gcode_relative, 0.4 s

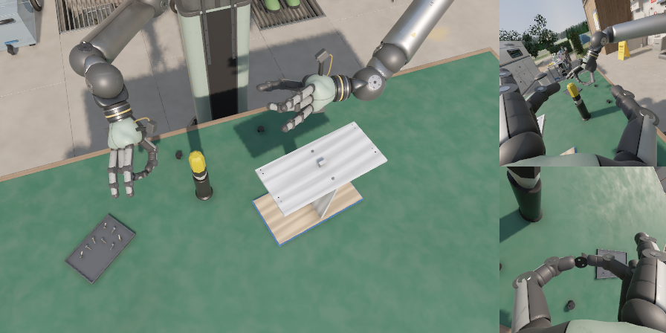R 410 -328 877, 67 7 -74, 60 -62 49, 15, tips 0 -20 129, 23 82 143, 0 13 131, -23 82 143. L 391 -11 1026, -15 -99 1, -90 13 -41, 79, tips 0 54 145, 23 -101 131, 0 -42 144, -23 -102 129. Base. Camera 863 -233 1634, -46 18 -87, 33 94 2

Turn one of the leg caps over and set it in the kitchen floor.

T1 G91 G1 X1.1 Y67.3 Z59.5 A19.4 B-7.1 C7.7 S0.3
T1 M100 (index) 0.0 1.0 0.0
T2 G91 G1 X-4.9 Y-22.5 Z12.8 A0.4 B-3.5 C-3.1 S51.2
T2 M100 (thumb) 0.0 -9.7 -6.9
T2 M100 (middle) 0.0 10.2 -9.3
